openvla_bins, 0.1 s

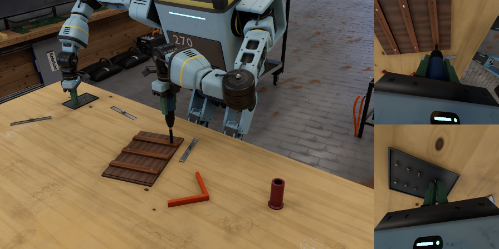R -526 -108 1870, 3 87 50, -7 50 -86, 7. L -66 -56 1450, 3 86 50, 63 -41 66, 35. Base. Camera 836, -3 -87 -50

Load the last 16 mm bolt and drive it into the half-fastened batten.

128 128 128 128 128 128 19 128 128 128 128 128 128 1 128 128 128
